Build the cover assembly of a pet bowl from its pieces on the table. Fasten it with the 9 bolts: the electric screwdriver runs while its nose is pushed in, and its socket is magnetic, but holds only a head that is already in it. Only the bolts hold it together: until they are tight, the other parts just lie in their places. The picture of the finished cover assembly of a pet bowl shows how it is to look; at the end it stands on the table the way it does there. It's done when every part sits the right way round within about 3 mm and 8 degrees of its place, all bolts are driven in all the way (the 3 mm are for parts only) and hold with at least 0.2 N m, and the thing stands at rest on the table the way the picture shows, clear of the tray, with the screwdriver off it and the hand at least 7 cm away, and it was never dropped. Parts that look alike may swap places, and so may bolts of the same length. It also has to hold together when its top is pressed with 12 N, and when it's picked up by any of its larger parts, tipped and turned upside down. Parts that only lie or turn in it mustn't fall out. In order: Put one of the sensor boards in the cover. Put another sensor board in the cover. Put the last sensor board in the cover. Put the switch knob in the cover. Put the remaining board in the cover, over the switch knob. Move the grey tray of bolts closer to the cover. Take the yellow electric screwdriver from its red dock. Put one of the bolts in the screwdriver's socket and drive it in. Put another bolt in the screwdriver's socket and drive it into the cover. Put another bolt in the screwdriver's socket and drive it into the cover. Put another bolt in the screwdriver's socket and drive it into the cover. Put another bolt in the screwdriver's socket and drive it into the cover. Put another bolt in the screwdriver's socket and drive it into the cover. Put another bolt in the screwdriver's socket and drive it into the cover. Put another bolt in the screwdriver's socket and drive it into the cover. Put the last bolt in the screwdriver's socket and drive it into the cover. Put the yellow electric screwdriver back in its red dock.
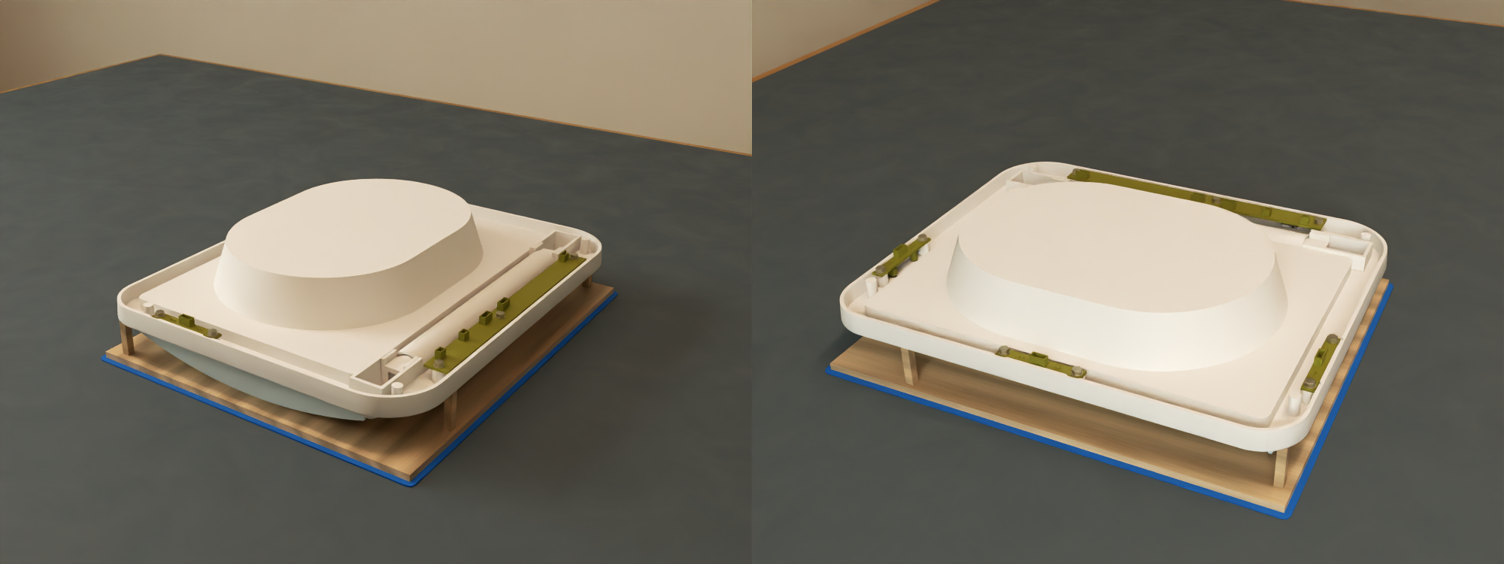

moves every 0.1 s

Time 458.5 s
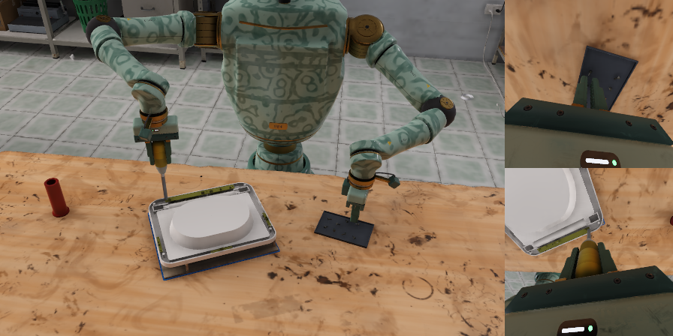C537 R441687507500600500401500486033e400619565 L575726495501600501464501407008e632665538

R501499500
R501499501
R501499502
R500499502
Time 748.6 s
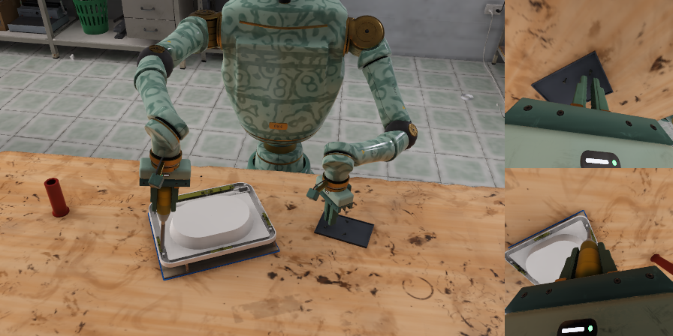C537 R450686460488599496402487486033e440626532 L557726492500600499455501589010e610685540

R493498499501500495500
R493498498502500495500
R494499498502500495500
R495499499501500496500
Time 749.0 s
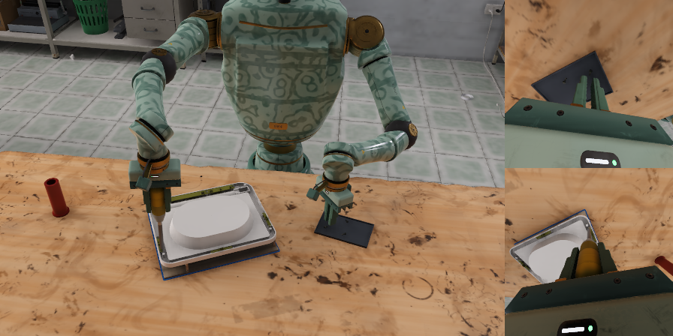C537 R447686459496600499401496486033e442628531 L557726492500600499455501589010e610685540

R495499499501500497500
R495499499501500497500
R496500499500500498500
hold
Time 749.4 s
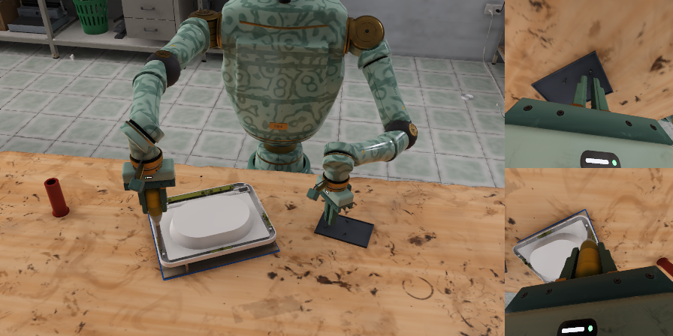C537 R446685458500600500401500486033e445629530 L557726492500600499455501589010e610685540

R499501500500500500500
hold
R500502501
R500501501
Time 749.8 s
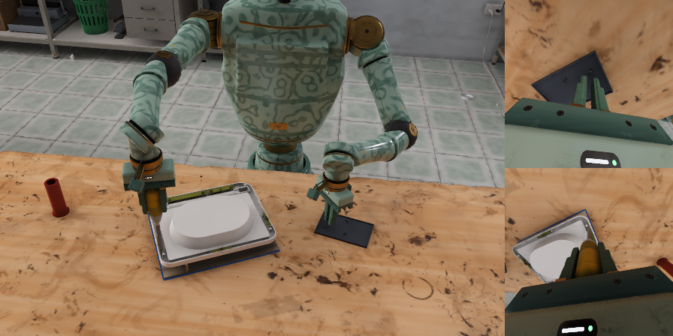C537 R446686458500600500401500486033e445629530 L557726492500600499455501589010e610685540

hold
hold
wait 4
R500500501
R499499502
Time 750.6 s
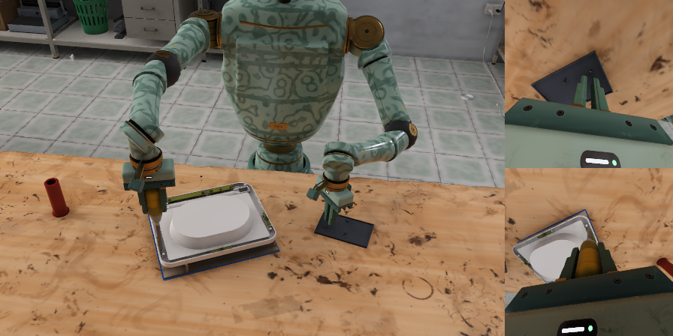C537 R446685458500600500401500486033e445629530 L557726492500600499455501589010e610685540

R500498503500500501500
R501497502500500502500
R504497502499500504500
R508497503497500507500
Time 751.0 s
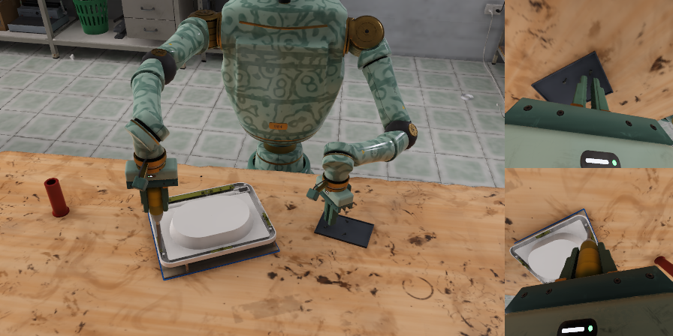C537 R447685459495600499401495486033e442628531 L557727492500600499455501589010e610685540

R509497504497500508500
R508498504498500507500
R506499503498500505500
R504499502
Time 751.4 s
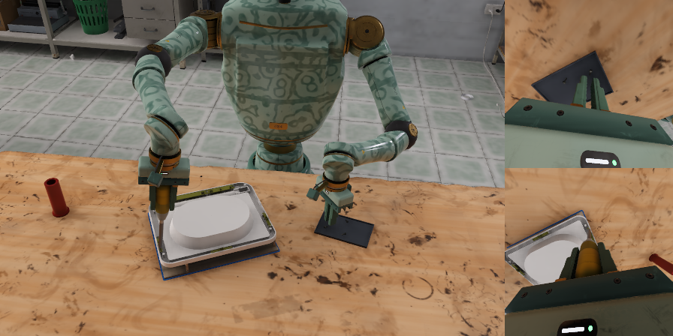C537 R450685460486599495402485486033e439626532 L557726492500600499455501589010e610685540

R502499502500500501500
R501499501
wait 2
R500498501
hold
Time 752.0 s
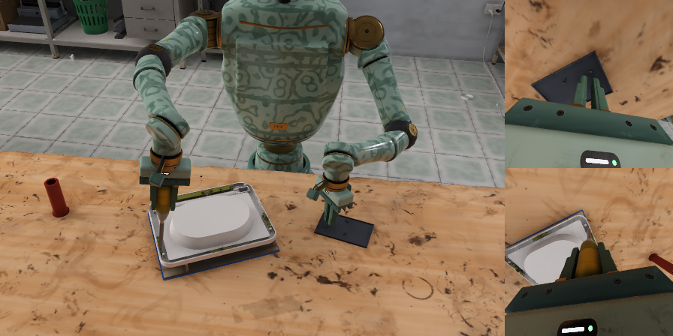C537 R450685460485599495402485486033e439626532 L557726492500600499455501589010e610685540

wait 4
R500499501
R500500501
hold
R500500501
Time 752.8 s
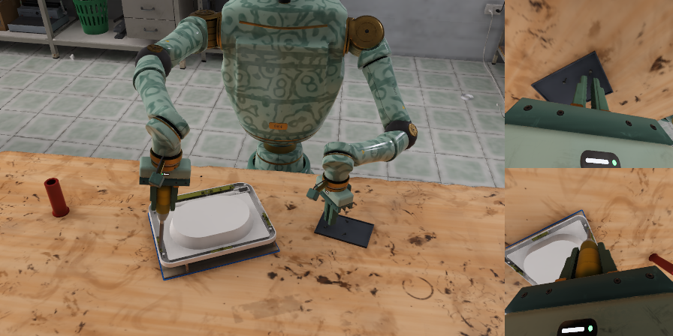C537 R450686460485599495402485486033e439626532 L557726492500600499455501589010e610685540

R500500501
R500500501
R500498501
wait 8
R501499500
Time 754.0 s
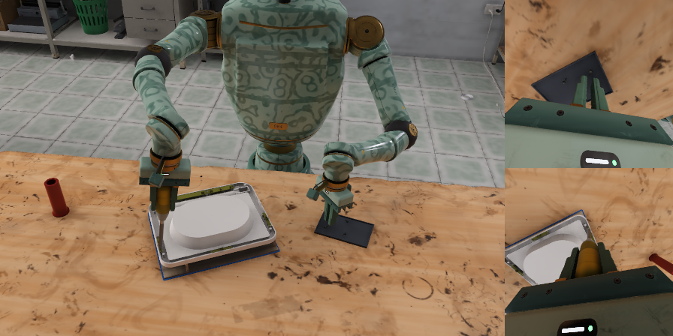C537 R450686460485599495402485486033e439626532 L557726492500600499455501589010e610685540

hold
R501499501
R501499501
R501500501
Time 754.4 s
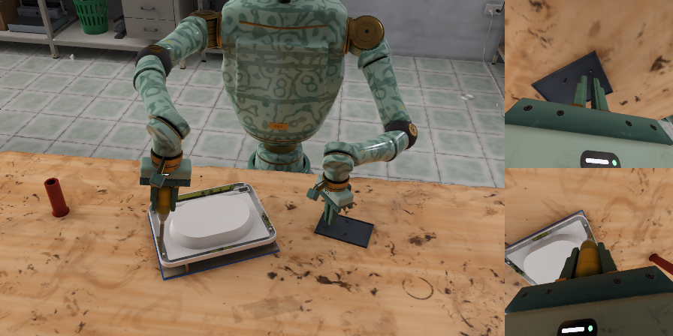C537 R450686460485599495402484486033e439626532 L557726492500600499455501589010e610685540

R502500501
hold
R502500501
hold
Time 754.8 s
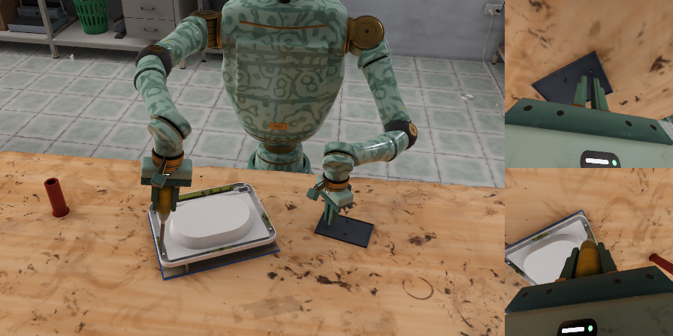C537 R451686460484599495402484486033e440626532 L557726492500600499455501589010e610685540

hold
hold
R499499501500500498500
R497499500501500497500
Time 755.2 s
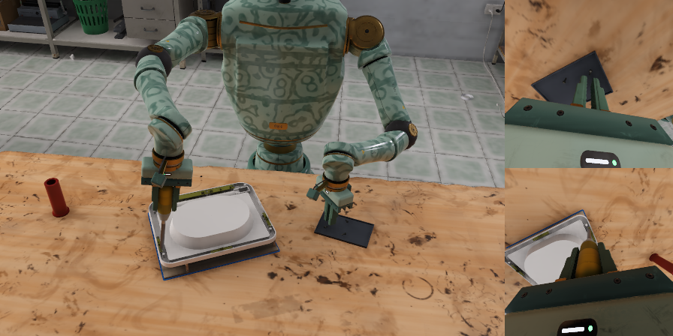C537 R451686460485599495402484486033e439626532 L557726492500600499455501589010e610685540

R495499499501500496500
R494499499501500496500
R493499499501500495500
R493500499502500495500
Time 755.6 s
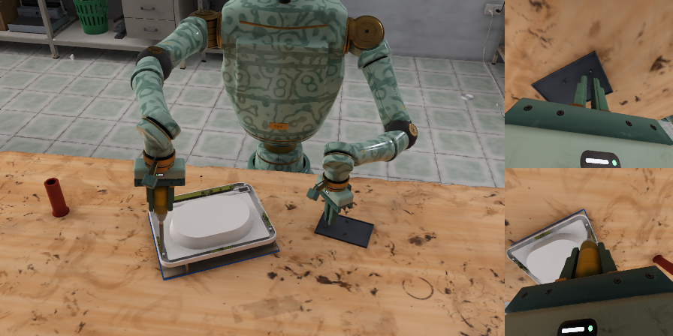C537 R448686460493600497401492486033e439627532 L557726492500600499455501589010e610685540

R493500498502500496500
R494500498501500497500
R495500499501501497500
R496501500501500498500
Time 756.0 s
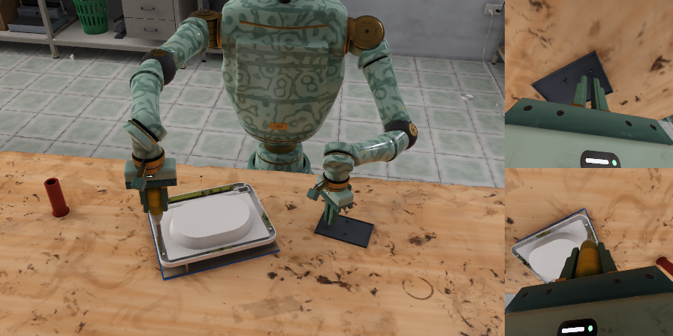C537 R446686459499600500401499486033e442629531 L557726492500600499455501589010e610685540

R498501500
R499501500
hold
R499501500
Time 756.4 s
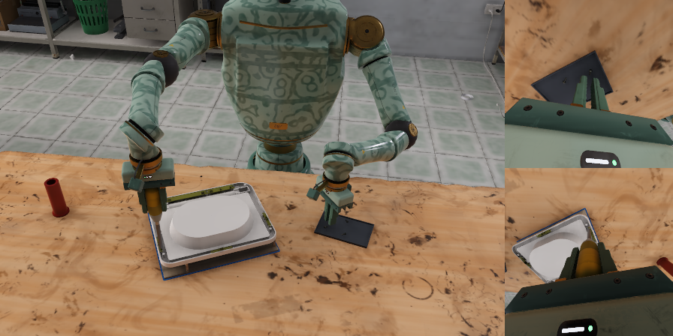C537 R446686459500600500401500486033e444629531 L557726492500600499455501589010e610685540

hold
hold
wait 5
R500500500
R501500501499500503500
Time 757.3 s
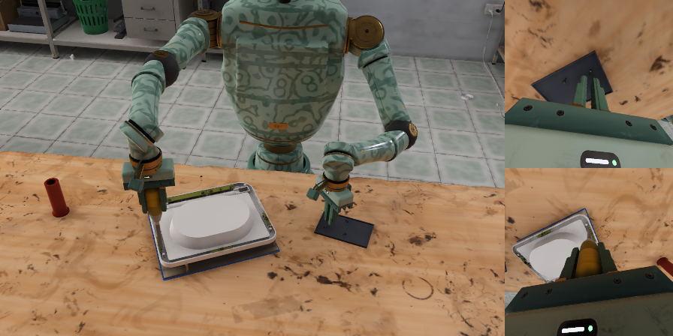C537 R446686459500600500401500486033e444629531 L557726492500600499455501589010e610685540

R503500501498500504500
R504499501498501505500
R505498501498501506500
R506496502498500505500
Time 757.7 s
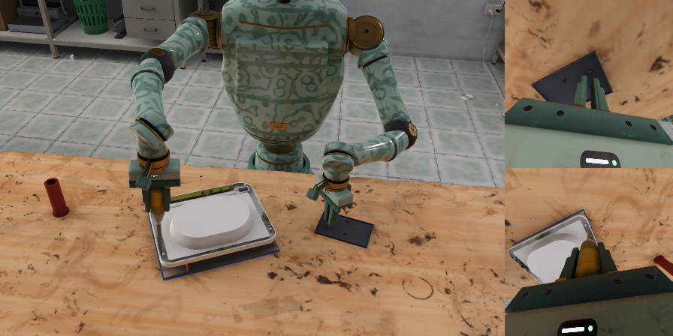C537 R447686459493600498401493487033e441628532 L557727492500600499455501589010e610685540

R506495502498499504500
R506495502499500505500
R505496502499500504500
R504497502499500503500
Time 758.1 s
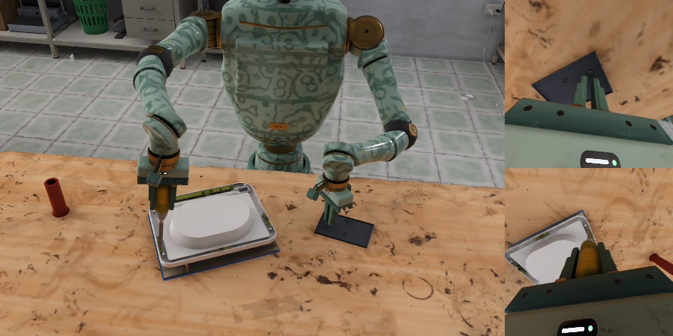C537 R450684459487599496402486486033e440626532 L557726492500600499455501589010e610685540

hold
hold
hold
hold
hold
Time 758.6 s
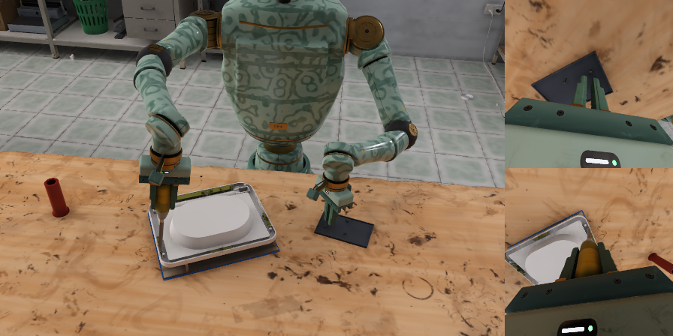C537 R450684460485599495402485487033e440626532 L557726492500600499455501589010e610685540

hold
hold
hold
hold
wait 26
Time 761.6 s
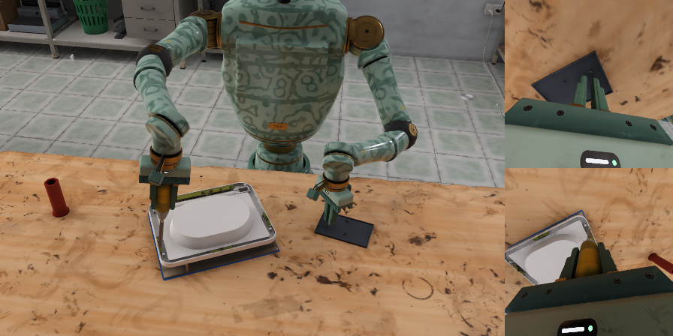C537 R450684460485599495402485487033e440626532 L557726492500600499455501589010e610685540

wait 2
R500499501
R500500501
R500501501
R500501501
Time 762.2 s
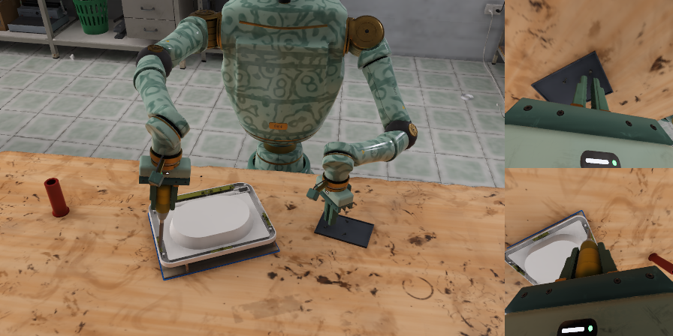C537 R450685460485599495402485487033e440626532 L557726492500600499455501589010e610685540

R500501501
hold
R500500500
hold
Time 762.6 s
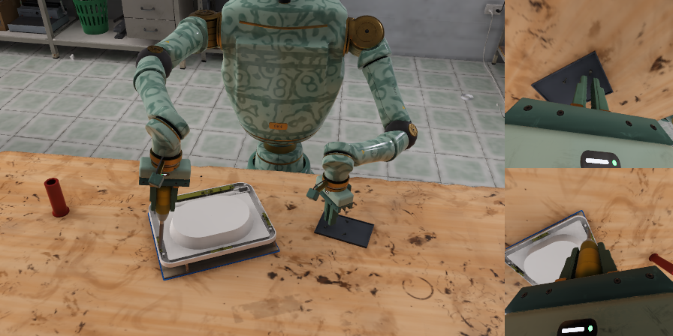C537 R450686460485599495402485487033e440627532 L557726492500600499455501589010e610685540

R500499501
R500499501
R500500501
R500501500
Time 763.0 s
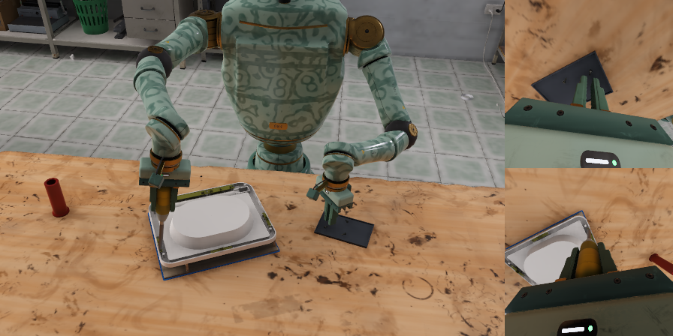C537 R450686460485599495402485487033e440627532 L557726492500600499455501589010e610685540

R500498501
hold
hold
hold
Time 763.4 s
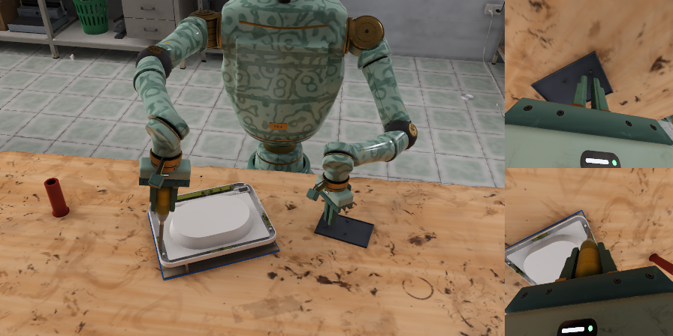C537 R450686460485599495402485487033e440627532 L557727492500600499455501589010e610685540

hold
R500499500
hold
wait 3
R501499501
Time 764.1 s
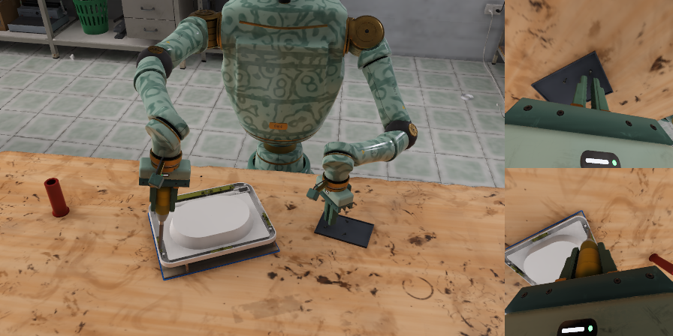C537 R450686460485599495402485487033e440627532 L557726492500600499455501589010e610685540

hold
hold
R501499501
hold
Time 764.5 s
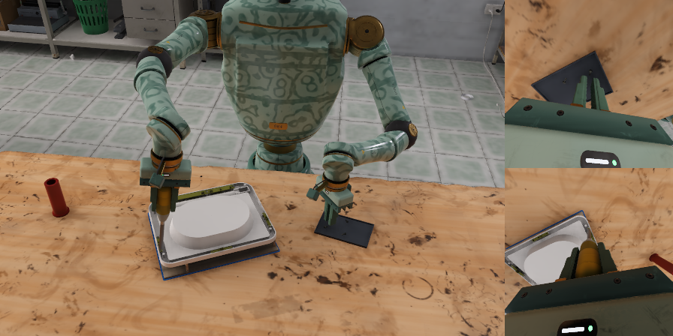C537 R450686460485599495402484487033e440627532 L557726492500600499455501589010e610685540

R501499501
hold
R502498501
hold
hold
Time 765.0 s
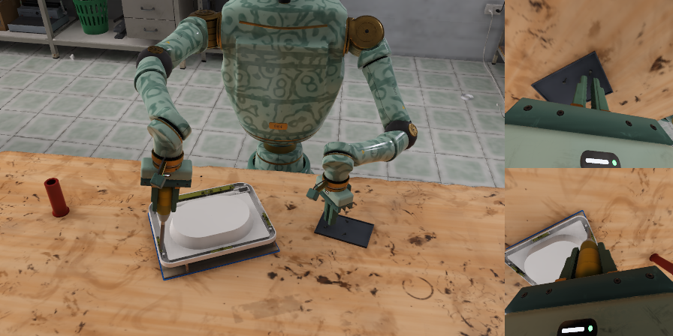C537 R451686460485599495402484487033e440627532 L557726492500600499455501589010e610685540

R501499502
R502499502
hold
hold
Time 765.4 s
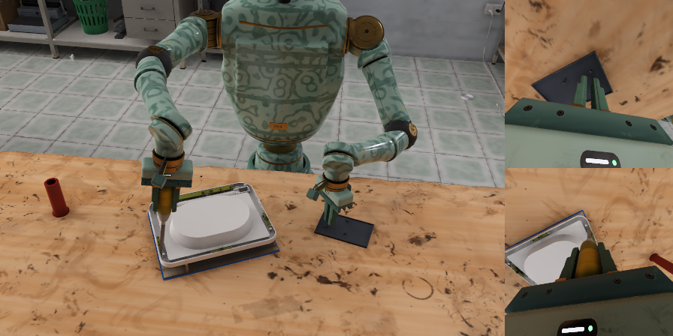C537 R451686460484599495402484487033e440627532 L557726492500600499455501589010e610685540

R500498501501500498500
R498497500501500496500
R496497500501500495500
R494498499502500495500
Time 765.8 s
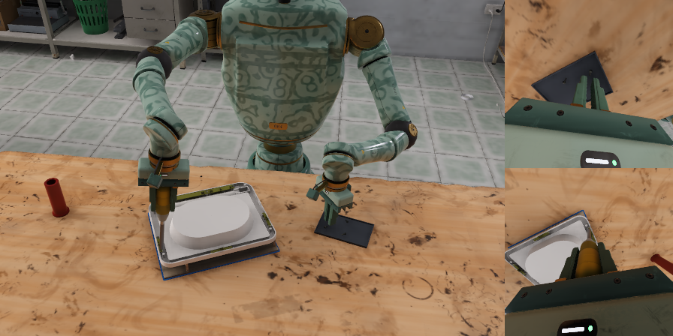C537 R450686460487599496402487486033e440627532 L557726492500600499455501589010e610685540

R494498499502500495500
R495499499502500495500
R493499499501500495500
R494499499501500496500
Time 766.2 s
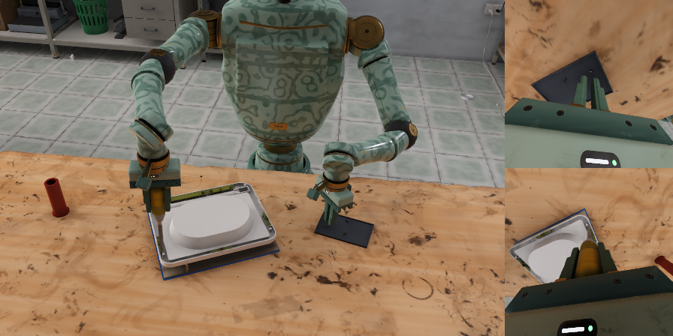C537 R447686459497600499401496486033e442629531 L557726492500600499455501589010e610685540

R495500499501500497500
R497500499501500498500
R497500500
R498501500
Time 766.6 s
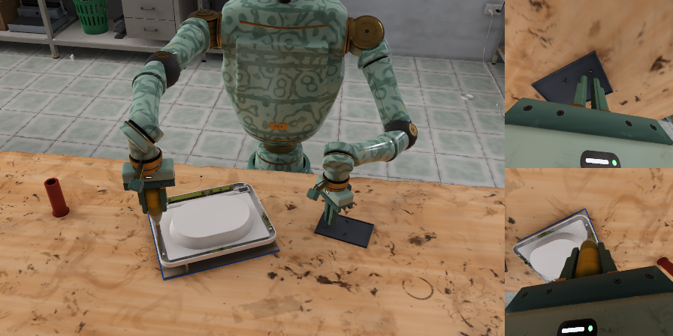C537 R446686458501600500401501486033e445630530 L557726492500600499455501589010e610685540

R499501500
hold
hold
hold
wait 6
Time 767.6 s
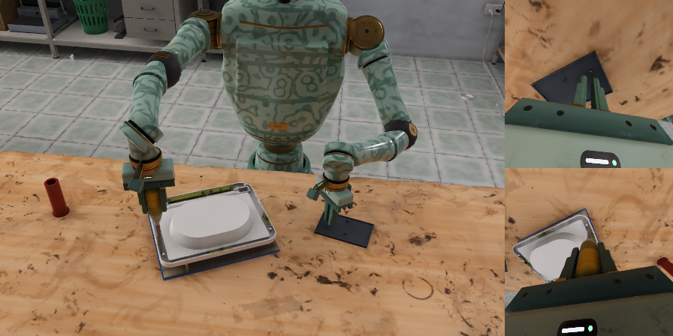C537 R446686458501600501401501486033e445630530 L557726492500600499455501589010e610685540

R500500499
R500499499
R501498499499500502500
R504497500498500504500
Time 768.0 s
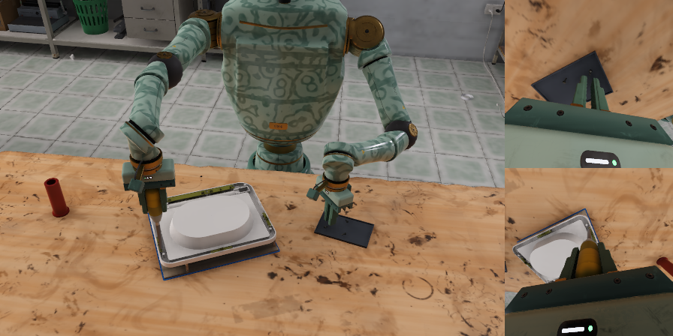C537 R446685458499600500401499486033e446630530 L557727492500600499455501589010e610685540

R507497502497500507500
R508496503497500508500
R508497503497500507500
R506499503498500505500
